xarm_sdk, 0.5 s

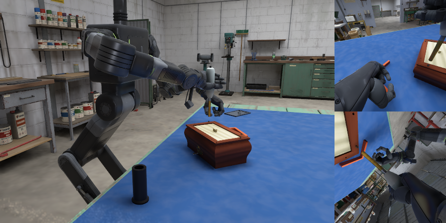R 476 3 258, 85 52 -8, -53 83 -19, 0, tips 18 67 115, 21 79 126, 4 43 122, -12 59 120, -28 77 109. L 417 123 83, 0 -51 -86, -100 0 0, 1, tips 17 -35 107, 18 -59 107, 6 -43 74, -10 -41 66, -22 -39 59. Base. Camera 636 -1055 401, -35 91 -24, 93 36 -1
right.set_servo_cartesian([476.3, 3.2, 257.5, -114.5, 78.2, -82.6])
right.set_gripper_position(0)
right.move_thumb(18.0, 67.0, 114.9)
right.move_index(20.8, 78.6, 125.5)
right.move_middle(4.5, 42.5, 121.7)
right.move_ring(-12.4, 59.4, 120.1)
right.move_little(-27.9, 76.9, 109.5)
left.set_servo_cartesian([416.9, 123.0, 83.1, -179.7, -30.9, -90.2])
left.set_gripper_position(11)
left.move_thumb(17.3, -34.8, 106.6)
left.move_index(18.3, -58.7, 107.5)
left.move_middle(5.9, -43.5, 74.1)
left.move_ring(-10.2, -40.6, 66.0)
left.move_little(-21.5, -39.3, 59.1)
base.move(0.0, 0.0, 0.0)

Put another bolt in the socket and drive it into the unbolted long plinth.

right.set_servo_cartesian([479.4, 5.9, 276.0, -119.8, 78.8, -87.7])
right.move_thumb(19.7, 87.6, 100.2)
right.move_index(21.0, 73.7, 125.6)
right.move_middle(5.5, 34.1, 117.3)
right.move_ring(-12.3, 59.8, 119.9)
right.move_little(-28.9, 76.9, 109.5)
left.set_servo_cartesian([464.8, 177.8, 108.1, -161.9, -28.1, -98.8])
left.set_gripper_position(12)
left.move_thumb(17.0, -34.5, 106.5)
left.move_index(18.1, -58.8, 107.4)
left.move_middle(5.7, -43.5, 74.2)
left.move_ring(-10.2, -40.6, 66.1)
left.move_little(-21.6, -39.4, 58.9)
base.move(0.0, -0.1, 0.0)
